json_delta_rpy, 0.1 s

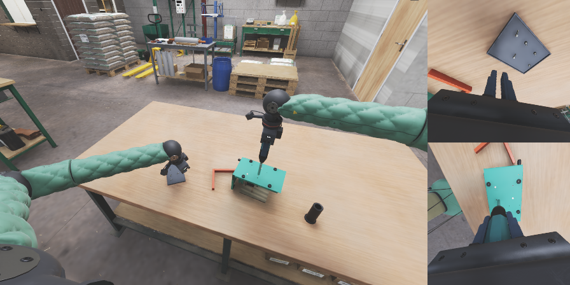R 723 3 284, -1 1 -100, 100 -2 -1, 34. L 698 378 69, 36 0 -93, 50 85 20, 11. Base. Camera 146 31 761, 74 24 -63, 31 -95 0

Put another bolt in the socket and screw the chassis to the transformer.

{"right": {"grip": 0.00}, "left": {"position": {"x": -0.5, "y": 15.7, "z": -4.2}, "rotation": {"roll": -1.8, "pitch": 4.0, "yaw": 8.1}}}
